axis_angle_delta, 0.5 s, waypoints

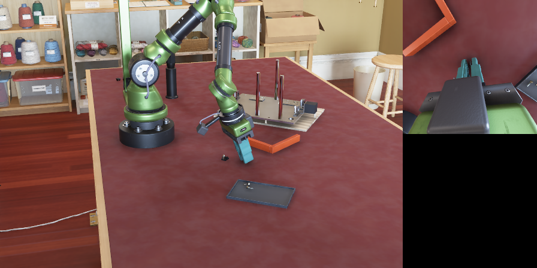R 244 -239 16, 32 7 -94, 19 -98 0, 11. Camera -162 -1522 617, 20 91 -37, 98 -22 -1

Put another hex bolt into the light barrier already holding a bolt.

position: -0.4 -0.1 0.1; rotation: 0.19 -0.98 0.00 32.3
